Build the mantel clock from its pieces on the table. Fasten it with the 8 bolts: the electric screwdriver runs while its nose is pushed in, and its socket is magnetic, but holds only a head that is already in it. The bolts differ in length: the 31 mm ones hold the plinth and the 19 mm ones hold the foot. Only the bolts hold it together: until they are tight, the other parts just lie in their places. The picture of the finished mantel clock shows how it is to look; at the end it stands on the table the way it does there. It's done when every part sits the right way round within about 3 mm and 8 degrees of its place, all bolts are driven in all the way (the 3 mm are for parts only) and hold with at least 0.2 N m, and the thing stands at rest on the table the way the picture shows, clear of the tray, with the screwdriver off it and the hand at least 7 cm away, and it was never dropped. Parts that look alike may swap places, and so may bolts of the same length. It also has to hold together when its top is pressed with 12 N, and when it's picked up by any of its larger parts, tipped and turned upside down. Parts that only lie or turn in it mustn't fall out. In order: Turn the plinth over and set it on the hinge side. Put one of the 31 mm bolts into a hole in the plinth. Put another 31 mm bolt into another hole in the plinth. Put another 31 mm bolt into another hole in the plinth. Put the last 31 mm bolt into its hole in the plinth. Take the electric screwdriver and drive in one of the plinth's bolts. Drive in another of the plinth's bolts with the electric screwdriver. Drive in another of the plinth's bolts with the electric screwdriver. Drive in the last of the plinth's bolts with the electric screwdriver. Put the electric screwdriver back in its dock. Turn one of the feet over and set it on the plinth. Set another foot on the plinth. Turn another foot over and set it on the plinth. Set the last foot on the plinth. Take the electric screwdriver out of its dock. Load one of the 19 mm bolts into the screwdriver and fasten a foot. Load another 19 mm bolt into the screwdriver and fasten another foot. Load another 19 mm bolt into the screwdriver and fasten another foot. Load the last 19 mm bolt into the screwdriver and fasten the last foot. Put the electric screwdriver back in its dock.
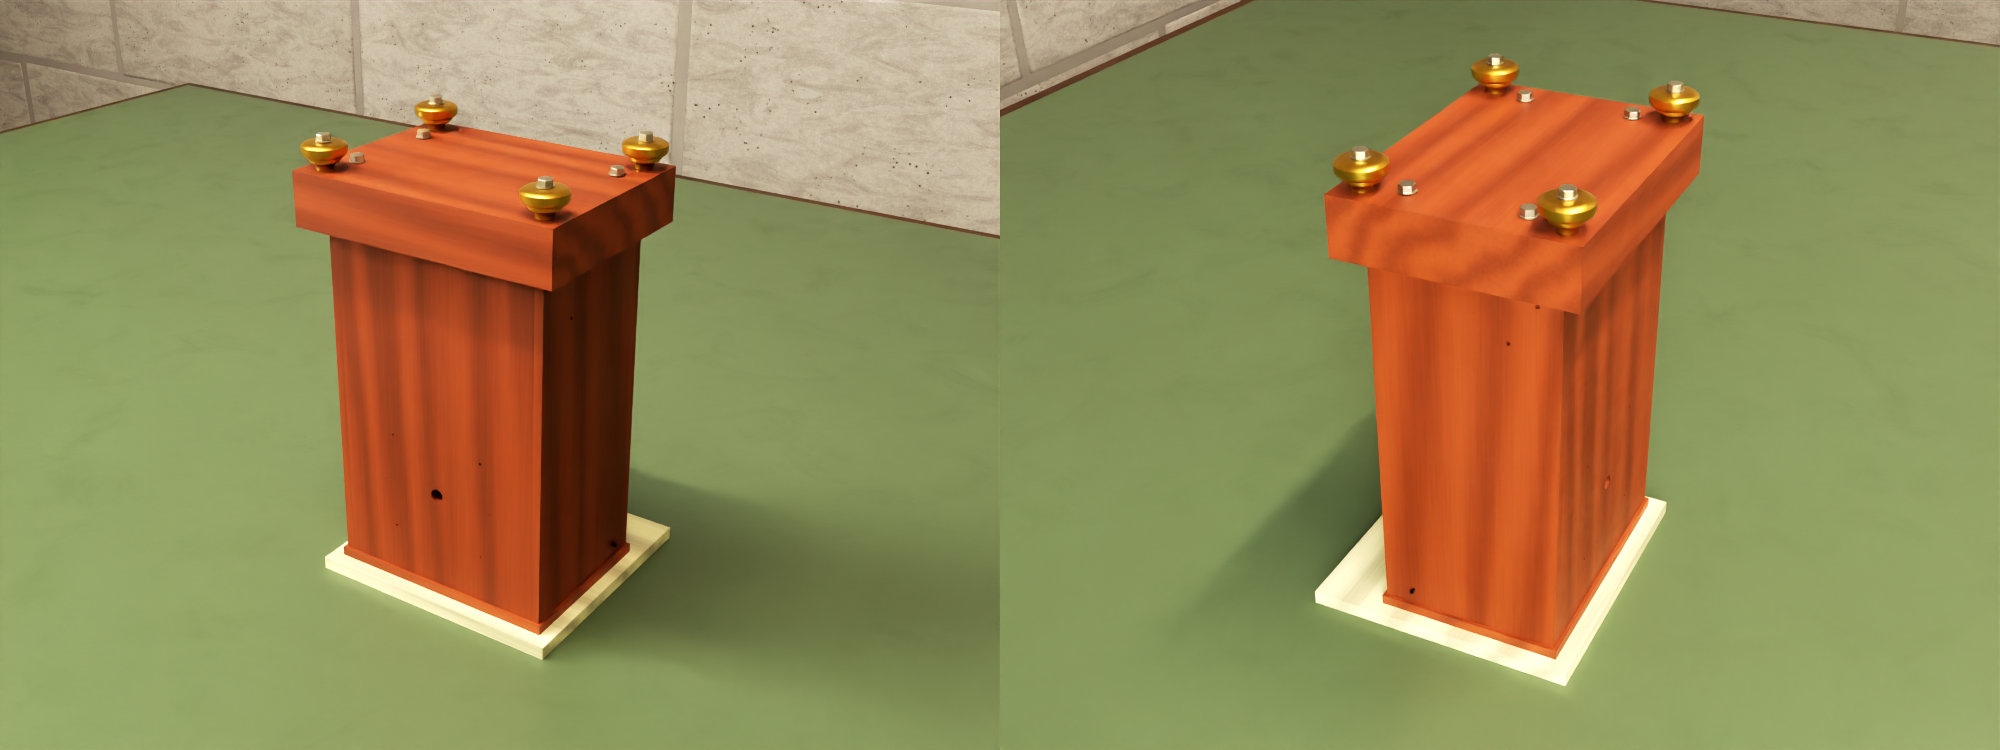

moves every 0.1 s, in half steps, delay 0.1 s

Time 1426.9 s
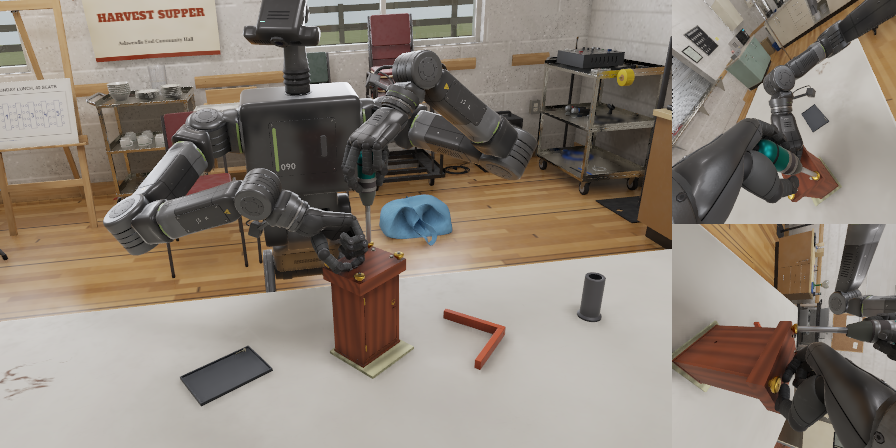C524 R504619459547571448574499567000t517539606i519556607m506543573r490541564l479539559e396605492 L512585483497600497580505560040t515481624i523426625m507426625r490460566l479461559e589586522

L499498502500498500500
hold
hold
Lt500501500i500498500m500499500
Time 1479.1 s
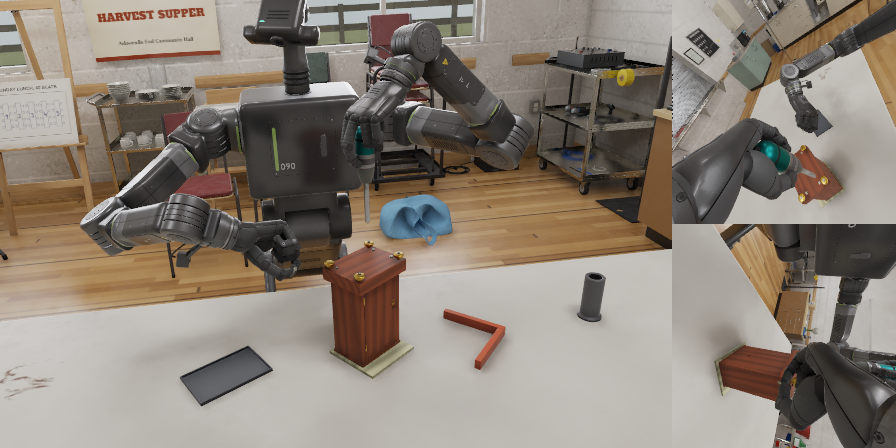C524 R478620461571561465545498589000t517540606i519553608m507545563r490543556l478542551e380609502 L511573482497600497581504559027t515473624i523432625m507430625r490457556l479458551e586578518

R556462500482502469500 L478484451500528500500
R561464500483500471500e531524496 L478484451500532500500
R570468500483502471500 L478486451498532499500
R571482498484502474500 L479494453497532501500
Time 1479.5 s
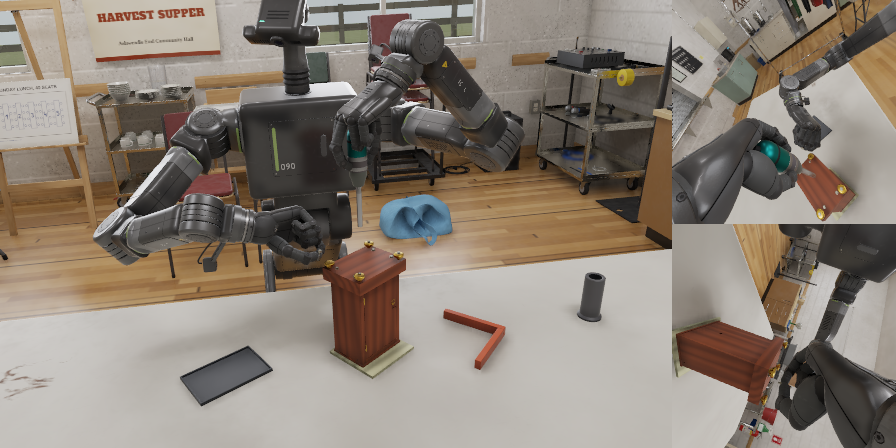C524 R491611460582539458545499589000t517540606i519553608m507545563r490543556l478542551e385615501 L507571471496600499590504543027t515473624i523432625m507430625r490457556l479458551e577577512

R556506500489500478500t501505498 L482510460499530502500
R538526501492500485500 L486524466500528500500
R517534502496502491500 L490532479500520500500
R503530504 L496530494498510499500
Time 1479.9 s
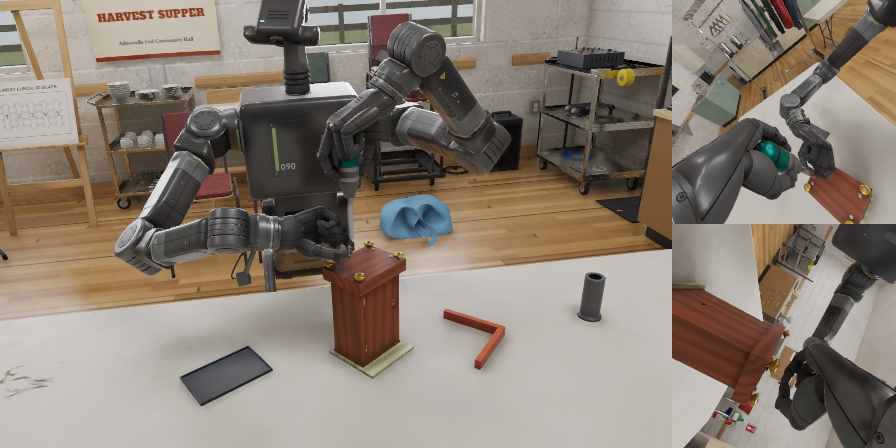C524 R504611460587521455546500589000t517540606i519553608m507545563r490543556l478542551e394623502 L503574462496600500598504521027t515473624i523432625m507430625r490457556l479458551e568577507

R500518504498500499500 L499520502498504499500
R501508503 L500508504
R501502503
hold
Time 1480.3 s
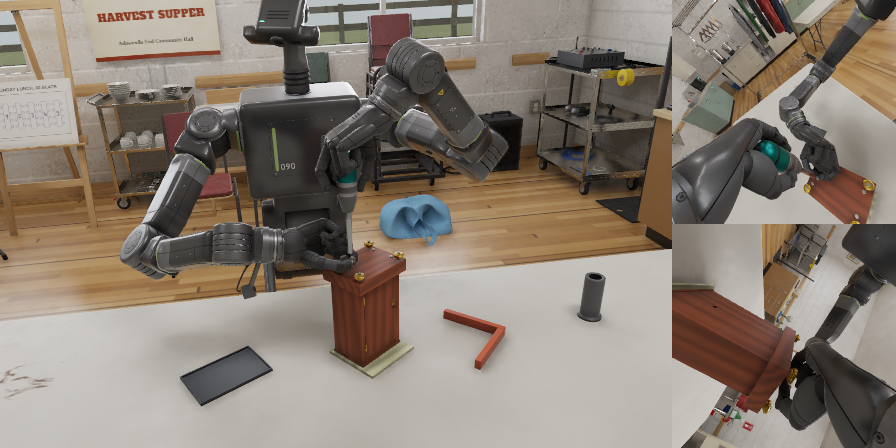C524 R504616460587519455546500589000t517540606i519553608m507545563r490543556l478542551e395626504 L502579461496600499599504516027t515473624i523432625m507430625r490457556l479458551e568580506

hold
hold
L501496503
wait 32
Lm499508498
hold
hold
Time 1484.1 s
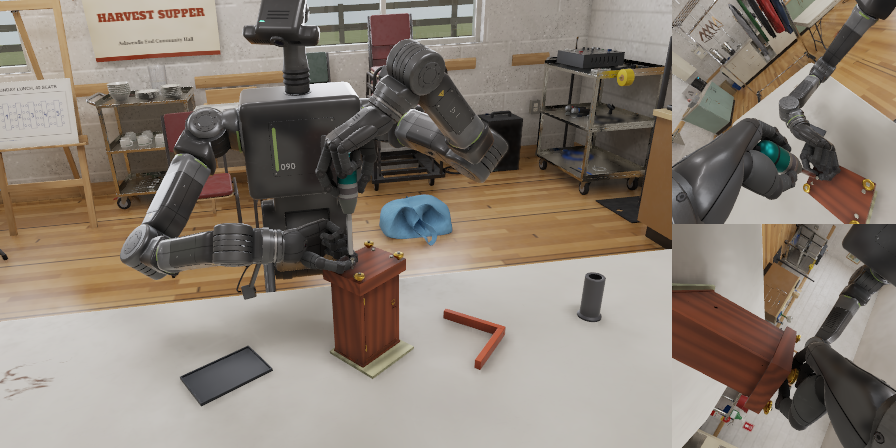C524 R504616460587520455546500589000t517540606i519553608m507545563r490543556l478542551e395626504 L503579461496600499599504516027t515473624i523432625m506430625r490457556l479458551e568580507

hold
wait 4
R499498502 L501498503
R499500502 L503500504
L504502505
